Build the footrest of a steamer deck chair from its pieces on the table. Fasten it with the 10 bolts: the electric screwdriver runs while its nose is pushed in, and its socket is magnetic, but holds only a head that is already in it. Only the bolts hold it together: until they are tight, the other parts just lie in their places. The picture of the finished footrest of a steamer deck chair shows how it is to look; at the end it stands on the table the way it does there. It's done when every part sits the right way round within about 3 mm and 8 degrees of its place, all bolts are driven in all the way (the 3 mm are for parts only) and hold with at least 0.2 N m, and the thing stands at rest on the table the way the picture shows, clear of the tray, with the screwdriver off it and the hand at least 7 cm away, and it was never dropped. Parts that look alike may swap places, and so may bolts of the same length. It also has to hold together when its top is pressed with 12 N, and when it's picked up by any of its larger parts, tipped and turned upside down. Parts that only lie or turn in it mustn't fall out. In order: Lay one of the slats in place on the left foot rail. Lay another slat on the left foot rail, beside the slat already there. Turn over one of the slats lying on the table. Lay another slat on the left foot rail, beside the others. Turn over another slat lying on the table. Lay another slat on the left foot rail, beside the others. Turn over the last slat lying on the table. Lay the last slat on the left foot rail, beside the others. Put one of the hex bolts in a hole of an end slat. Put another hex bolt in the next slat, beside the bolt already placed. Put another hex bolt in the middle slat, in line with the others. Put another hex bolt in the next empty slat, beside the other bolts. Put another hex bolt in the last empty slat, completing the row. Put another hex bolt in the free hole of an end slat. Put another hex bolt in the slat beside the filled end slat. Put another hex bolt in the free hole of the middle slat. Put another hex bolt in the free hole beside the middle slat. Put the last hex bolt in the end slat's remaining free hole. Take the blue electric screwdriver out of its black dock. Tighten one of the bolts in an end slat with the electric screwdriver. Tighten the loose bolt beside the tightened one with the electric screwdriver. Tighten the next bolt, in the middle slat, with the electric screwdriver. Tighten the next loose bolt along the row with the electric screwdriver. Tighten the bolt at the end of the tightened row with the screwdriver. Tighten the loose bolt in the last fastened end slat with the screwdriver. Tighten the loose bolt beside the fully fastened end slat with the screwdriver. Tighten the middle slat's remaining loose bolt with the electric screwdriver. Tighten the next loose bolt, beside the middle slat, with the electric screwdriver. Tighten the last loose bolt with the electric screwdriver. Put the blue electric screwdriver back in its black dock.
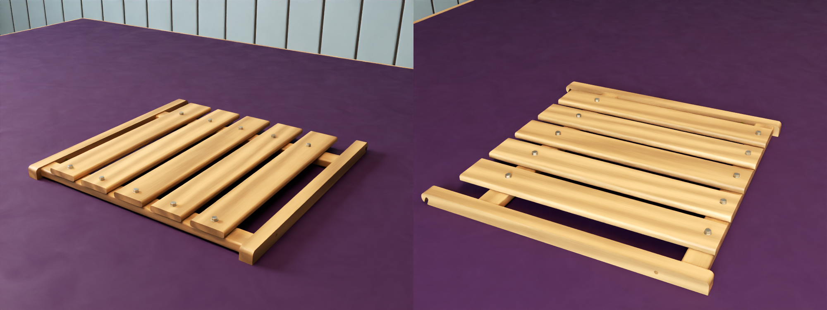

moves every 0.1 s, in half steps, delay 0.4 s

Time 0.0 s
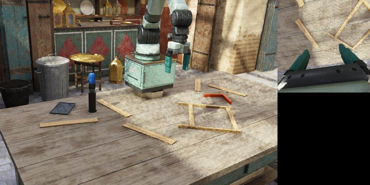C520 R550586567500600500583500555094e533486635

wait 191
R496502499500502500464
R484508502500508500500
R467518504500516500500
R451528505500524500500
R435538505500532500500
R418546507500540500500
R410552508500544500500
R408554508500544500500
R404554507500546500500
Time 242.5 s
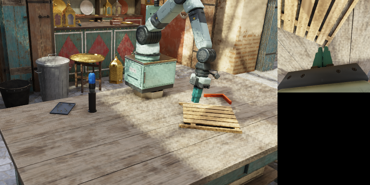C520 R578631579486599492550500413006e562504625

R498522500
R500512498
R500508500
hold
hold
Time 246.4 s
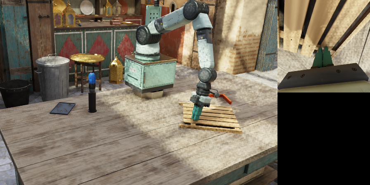C520 R581653581482598490550500413006e576523621

hold
hold
R500500500500500500518
hold
hold
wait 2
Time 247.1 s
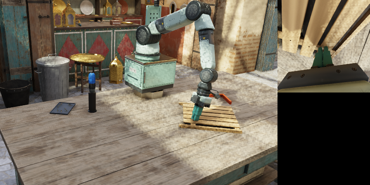C520 R581653581479597488550500413006e579524623

hold
hold
hold
hold
hold
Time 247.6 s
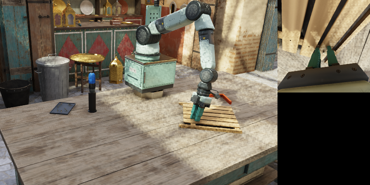C520 R581653581479597488550500413024e579524623

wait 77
R500496500
R500484500
R500466500e481472504
R500444500
R500426500500500500512
R502406500
R500396500
R500390500
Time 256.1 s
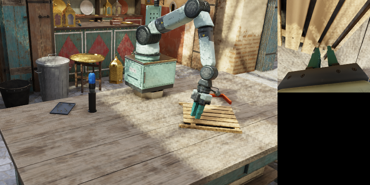C520 R581648581479597488550500413024e577521623

R498388500
R496386499502502500500
R488392498502506498500
R464414501505518493500
R431434503506532487500
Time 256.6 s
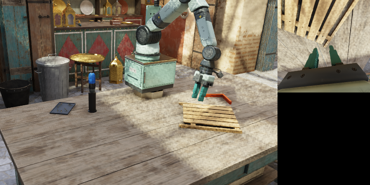C520 R581623581479597487550499413036e568504631

R407464503509544481500
R401490503507548479500
R391500501505552476500
R393500501503550476500
R391500499501550476500
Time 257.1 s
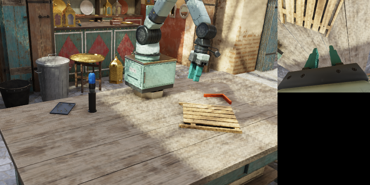C520 R571599582485599493535499406036e553489640

R391500499499550478500e425486502
R391498497497552477500
R394498496495550477500
R390500493491552479500
R392500493489550478500
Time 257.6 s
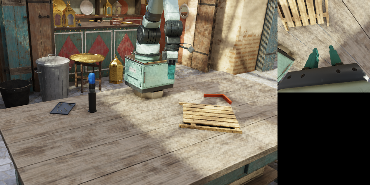C520 R543599582505600499490500401036e535483640

R390500495489550480500
R389500501486552482500
R392500507484552484500
R387498515482552483500
R392496522482550485500
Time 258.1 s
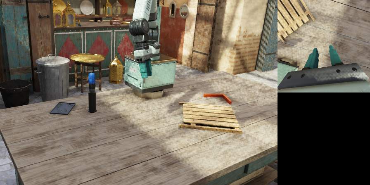C520 R514599581522596485446500416036e517481641

R389496527481552489500
R395496532481550491500
R392498540481550493500
R393498546478550495500
R396498548480548495500
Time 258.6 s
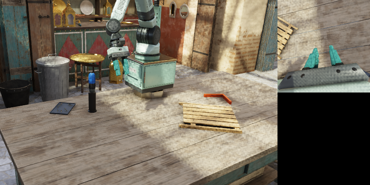C520 R486598584524589460414500449036e502481646

R394496552480548497500
R396496550480548499500
R396496552479548503500
R393496556479548505500e461512517
R391496556481548505500
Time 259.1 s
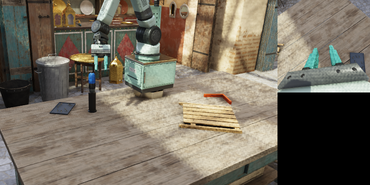C520 R458598596505578438400500492036e492482654

R393496556481548505500
R391494558481550509500
R393498558483548510500
R397510557484546512500
R408526554486542512500
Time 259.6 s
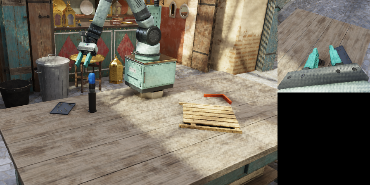C520 R430597610474566429406500535036e482484658

R436560538491530509500e429562474
R465590519495516505500
R487610506498508502500
R498612500
R502616498
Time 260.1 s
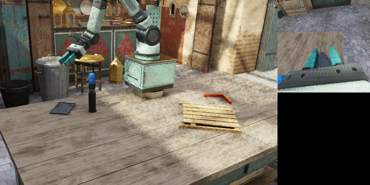C520 R404600625441552438427500569036e470492656

R500614498
R500606500
R500592500
R500570500e472570498
R500554500
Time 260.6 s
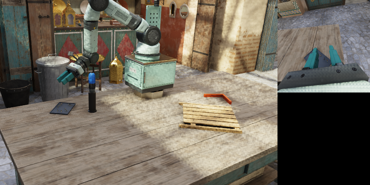C520 R401628627437550440431500572036e450516647

R502536500
R502522498
R500512498
R500508500
hold
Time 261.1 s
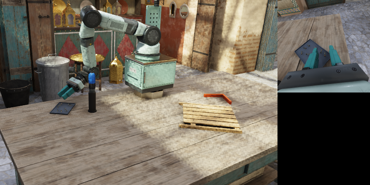C520 R401648626437550440431500572036e441538645

hold
hold
hold
hold
hold
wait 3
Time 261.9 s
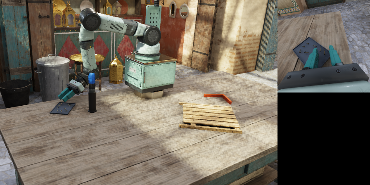C520 R401651626437550440431500572036e440542644

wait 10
R500500500500500500475
R498502500500502500500
R496506497500504500500
R496508497500504500500
R496510497500504500500
R499510496
R499510496
R497510495
R497508495
R497508495
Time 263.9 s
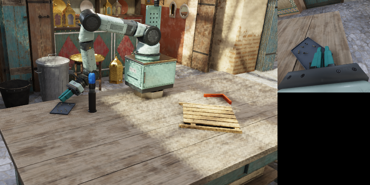C520 R400652626436550442433500574011e440543643

R498508498
R500506500
R500506500
hold
R500500500
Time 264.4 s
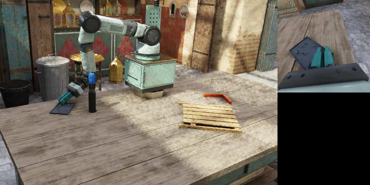C520 R399655625436550442433500575011e440545643

hold
hold
hold
hold
hold
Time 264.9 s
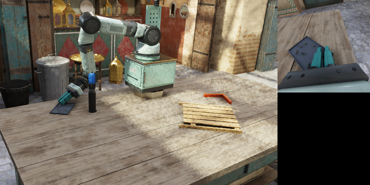C520 R399655624435550442433500575011e440546643

hold
R500500500500500500489
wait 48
R500496502
R500482500
R500464500
R500442500
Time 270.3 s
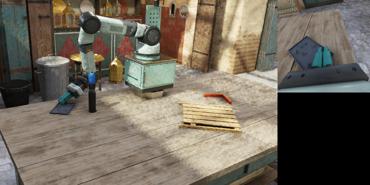C520 R399655624436550442433500575006e440546643

R498424500
R498406500
R500394500
R500386500
R500386498
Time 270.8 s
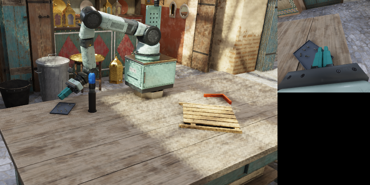C520 R399646625435550442433500575006e442539643

R500386498
R504388499500498500500
R519394491502492498500e577408545
R541408477505482495500
R570444461509468491500
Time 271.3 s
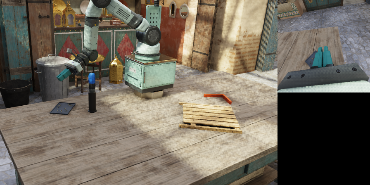C520 R399618625435550442433500575006e453512647

R594478446514456490500
R607498442516452488500
R611504440518450488500
R613504443519450491500
R608506446519450493500
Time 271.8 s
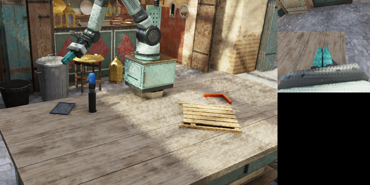C520 R410596619448556435422500563006e473490657

R608506448519450495500
R608506448519450496500
R610504448521452497500e529490492
R608504450520452499500
R604504452518452500500
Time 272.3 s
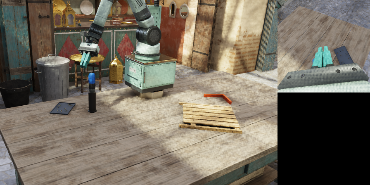C520 R439597604483570431403499523006e484484658

R605504452518450502500
R607502456519450507500
R608502462519450507500
R609502470519448509500
R610502479519448511500
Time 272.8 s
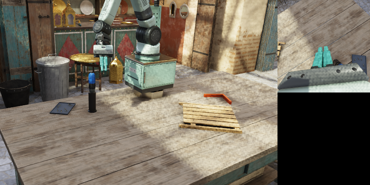C520 R467598591512581443402500478006e492481654

R611502487516446512500
R606502494514448514500
R604502504514448516500
R606500510514446518500
R607500517512446518500
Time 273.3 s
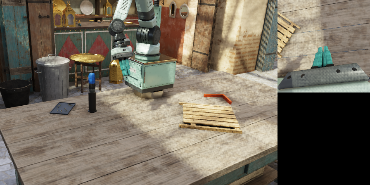C520 R496599582526591468423500437006e503481647

R604502518508448517500
R606502519505448519500
R604502518505448519500
R604500518503448521500
R601500516501448520500
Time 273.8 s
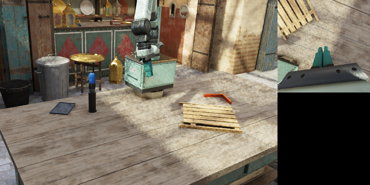C520 R524599584521597491461500408006e517481643

R603500516499446520500
R603500514497448520500e553510499
R603500514495448520500
R599508514493448519500
R589534510492454515500
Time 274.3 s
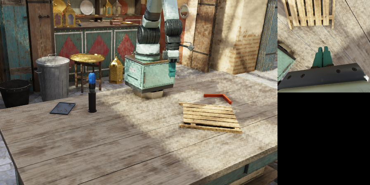C520 R551599589504600500508500400006e532481643

R570562507492464511500
R542590506497478508500
R516606500
R500612498
R498612500
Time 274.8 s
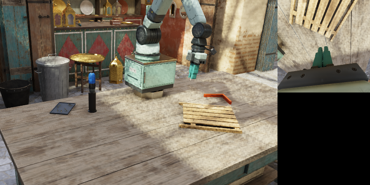C520 R576604592489599493550500414006e547485642

R498600500
R498588500
R500568500
R500550500
R502534500e512526486
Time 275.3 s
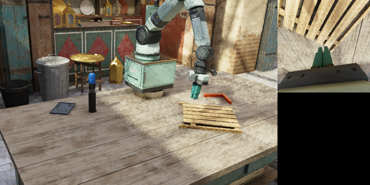C520 R579631592487599492556501417006e563500631

R502522498
R500512500
R498506500
hold
hold
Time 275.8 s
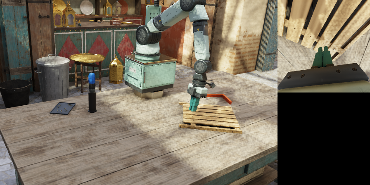C520 R579646592487599492556500417006e571512624

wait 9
R504502503
R506506503
R507508505
R507506505
R507506505
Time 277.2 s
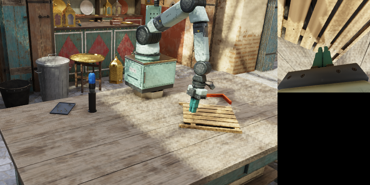C520 R579647592487599492556500417006e571514623

R508506503
R508506503
R508506503
R506508503
R504508503
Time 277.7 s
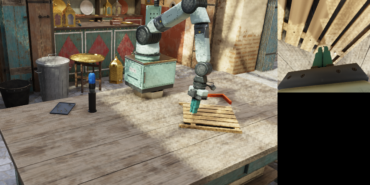C520 R581649593487599492556500417006e573515624

R500508502
R500508500
R500506500
hold
R500502500
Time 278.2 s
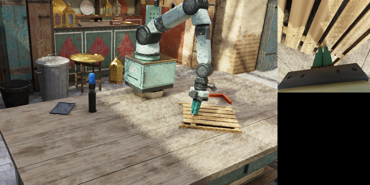C520 R583651594487599492556500417006e575517624

hold
R500502500498500502500
R500502500495500505500
R502504500495500507500
R502504500495500507500
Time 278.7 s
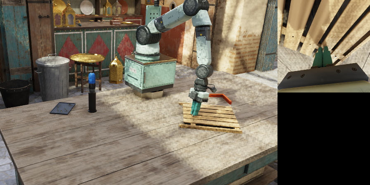C520 R583652594487599492556500417006e576518624

R502504500495500507500
R502504500495498505500
hold
hold
hold
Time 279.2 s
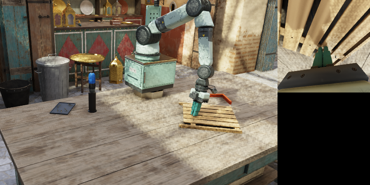C520 R583653594482598489556500417006e580519627

hold
hold
R500500500500500500518
hold
hold
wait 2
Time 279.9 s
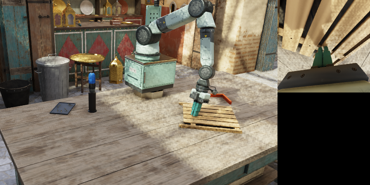C520 R583653594480597487556500417006e583520630

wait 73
R500496500
R500482500
R500464500
R500444500
R500436500e468448514
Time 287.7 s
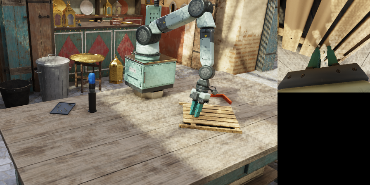C520 R583653594480597487556500417024e583520630

R500456500e464462497
Re465484479
Re466498469
Re464500467
R500500500e462500465
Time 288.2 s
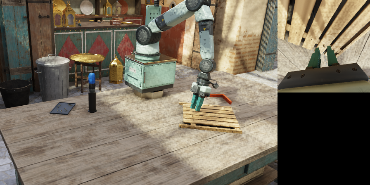C520 R583643594480597486556500417024e578512632

Re459502462
R500500500e457506462
Re453510459
Re451514457
Re448518454
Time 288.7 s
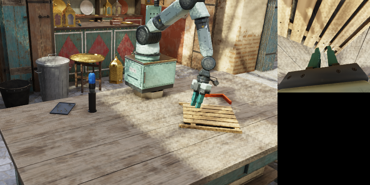C520 R583641594480597486556500417024e569510625

R500500500500500500512e445522456
R500468500e447496477
R500424500
R502394500e453434534
R500388500
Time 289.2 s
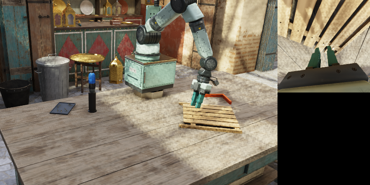C520 R583641594480597486556500417024e557512615

R498388500500502500500
R496390501e455442548
R474406498505514497500
R445428492508530489500
R423456489508542483500
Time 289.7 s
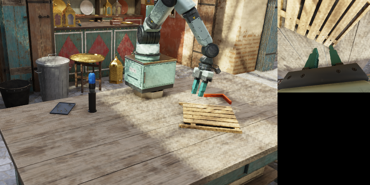C520 R583621594480597486556499417036e544502617

R409482486509550481500
R405498485507552479500e426482522
R403502483505552478500
R405500483503552478500
R410500482501552478500
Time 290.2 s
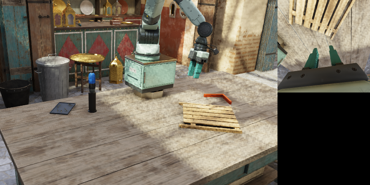C520 R573600593485599493540499408036e528489629

R408500479499552478500e435492530
R406500479497552479500
R406498479495552479500
R406498479493552481500e441498536
R404498479491552481500
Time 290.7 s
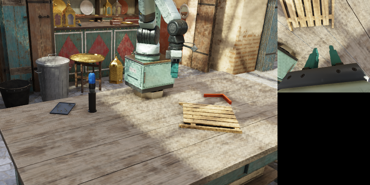C520 R549599589504600499494499400036e511485637

R404498481488552482500
R401498484486552484500
R401498488484552486500
R400498494484552486500
R397498502484552488500
